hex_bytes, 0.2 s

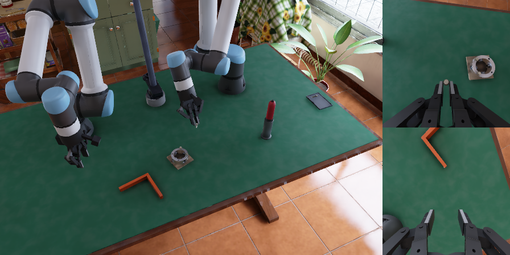R -430 863 724, 0 100 0, -13 0 -99, 46. L -20 937 989, 24 90 -36, -84 1 -54, 11. Camera 1825, -3 71 71, 100 4 0

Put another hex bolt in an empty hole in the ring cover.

800800800800800800752820A3F8458939006D2EB2
